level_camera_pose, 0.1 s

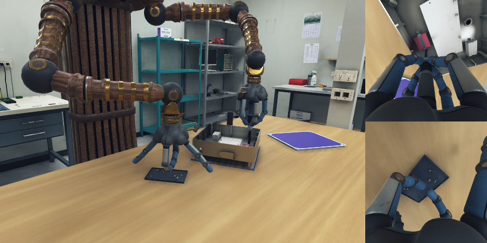R -38 405 858, 0 100 -1, -25 -1 -97, 10, tips 0 -15 163, 146 0 157, 0 15 163, -144 0 160. L 320 284 1115, 1 100 1, -100 1 -2, 22, tips 0 20 178, 20 -2 177, -4 -22 177, -22 3 177. Base. Camera 1198, 0 25 97, 100 -1 0
R491601464500600499475499403010t500500500i500500500m500500500r500500500 L580571529501600501400501498022t500500500i500500500m500500500r500500500 B500500500

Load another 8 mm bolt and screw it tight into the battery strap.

R491601464500600499475499403011m500499500r497500497 L580574529501600501400501498007t500476485i468502478m504533478r534497477
